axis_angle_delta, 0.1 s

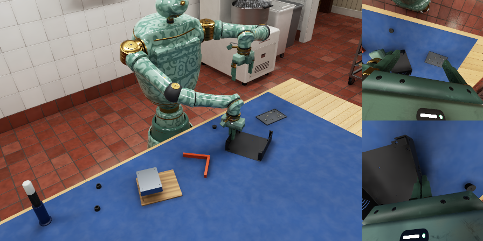R 525 37 23, 0 0 -100, -91 -42 0, 1. L 392 221 266, 0 0 -100, 0 100 0, 110. Base. Camera 1367 -846 1008, -67 46 -59, 59 81 -5

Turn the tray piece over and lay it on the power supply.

right position: 0.0 0.0 0.2; rotation: -0.45 0.76 -0.47 0.1; gripper: 0.0
left rotation: -0.71 -0.46 0.53 0.2
base: 0.0 0.0 0.0
